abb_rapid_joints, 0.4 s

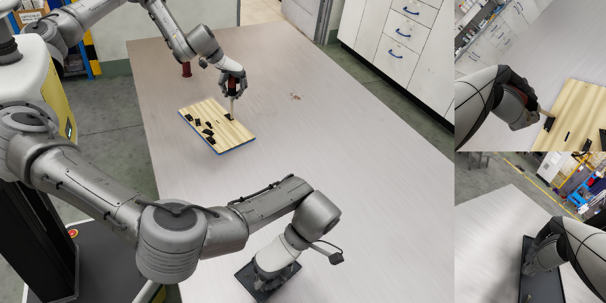R joints 66 70 -80 83 104 -105 -158, 543 -518 5, 1 -3 -100, -100 -7 -1, 0, tips 19 44 122, 20 56 123, 7 48 70, -11 46 62. L joints 94 60 -103 118 53 -52 80, 660 142 127, -2 4 -100, -97 26 3, 20, tips 15 -30 134, 26 -66 135, 7 -66 135, -11 -47 60. Torso joints 610. Base. Camera 327 -848 794, 22 70 -67, 95 -30 0
T_ROB_R: MoveAbsJ [65.5,69.5,-80.5,82.8,104.0,-104.6,-157.5], vmax, fine, tool0;
T_ROB_R: g_MoveTo 0.0;
T_ROB_R: Set_thumb [18.7,44.4,122.0];
T_ROB_R: Set_index [19.7,56.3,122.6];
T_ROB_R: Set_middle [7.0,48.3,69.6];
T_ROB_R: Set_ring [-10.6,46.2,61.9];
T_ROB_L: MoveAbsJ [94.3,60.2,-102.9,118.1,52.8,-52.2,79.9], vmax, fine, tool0;
T_ROB_L: g_MoveTo 19.7;
T_ROB_L: Set_thumb [15.2,-30.2,133.8];
T_ROB_L: Set_index [26.0,-66.1,134.9];
T_ROB_L: Set_middle [7.1,-66.1,134.9];
T_ROB_L: Set_ring [-11.0,-46.9,60.2];
Set_torso [610.2];
Set_base [0.0,0.0,0.0];

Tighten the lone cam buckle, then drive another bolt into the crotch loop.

T_ROB_R: MoveAbsJ [65.5,69.4,-80.5,82.6,104.0,-104.6,-157.6], vmax, fine, tool0;
T_ROB_R: Set_thumb [16.7,48.4,120.0];
T_ROB_R: Set_index [19.9,52.5,121.3];
T_ROB_R: Set_middle [7.0,48.4,69.7];
T_ROB_R: Set_ring [-10.5,46.3,61.9];
T_ROB_L: MoveAbsJ [93.7,60.1,-103.0,117.9,52.2,-52.0,80.1], vmax, fine, tool0;
T_ROB_L: g_MoveTo 4.8;
T_ROB_L: Set_thumb [8.3,-60.4,122.0];
T_ROB_L: Set_index [22.7,-51.8,128.9];
T_ROB_L: Set_middle [6.6,-54.5,130.1];
T_ROB_L: Set_ring [-11.0,-47.0,60.2];
